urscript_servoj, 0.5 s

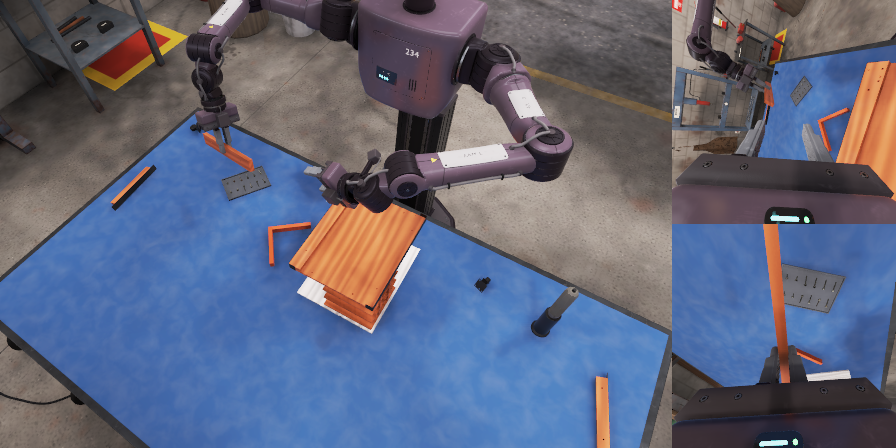R joints 107 91 -107 108 -69 10 37, 453 -394 206, 28 27 -92, -93 33 -18, 11. L joints 97 43 -95 95 -37 44 -10, 500 -20 339, -18 -85 -50, -16 53 -83, 53. Torso joints 729. Base. Camera 1051 432 1186, -46 -33 -83, -55 84 -4
servoj([1.8671, 1.5798, -1.8613, 1.8914, -1.2115, 0.1685, 0.6536]) # right
rq_move(228) # right
servoj([1.6898, 0.7488, -1.6588, 1.6608, -0.6540, 0.7758, -0.1781]) # left
rq_move(133) # left
set_torso([0.729])
set_base([0.000, 0.000, 0.0000])

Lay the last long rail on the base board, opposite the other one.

servoj([1.8516, 1.5216, -1.7846, 2.0385, -1.1231, 0.3374, 0.2753]) # right
rq_move(255) # right
servoj([1.7634, 0.5690, -1.6971, 1.6038, -0.7384, 0.6772, -0.2189]) # left
set_base([0.000, 0.000, 0.0001])
